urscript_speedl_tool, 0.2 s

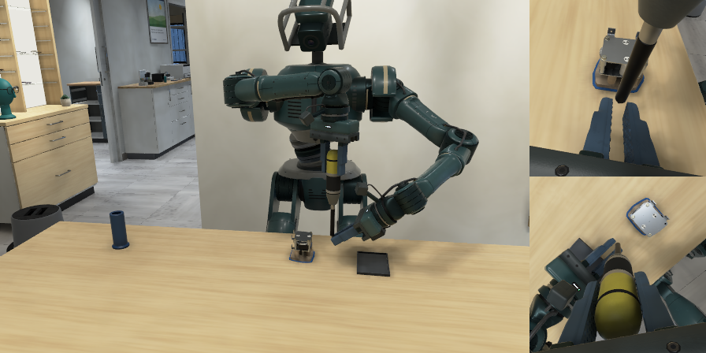R 159 285 1022, 0 100 0, -72 0 70, 35. L 172 468 1018, -75 60 28, 35 0 93, 13. Base. Camera 530, -1 28 96, 100 3 0

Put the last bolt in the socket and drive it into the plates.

speedl(in_tool([-0.001, 0.003, -0.008, 0.00, 0.00, 0.00]), a=5) # right
rq_move(255) # right
speedl(in_tool([-0.002, -0.002, 0.001, 0.00, 0.00, 0.00]), a=5) # left
rq_move(235) # left
set_base([0.000, 0.000, 0.00])
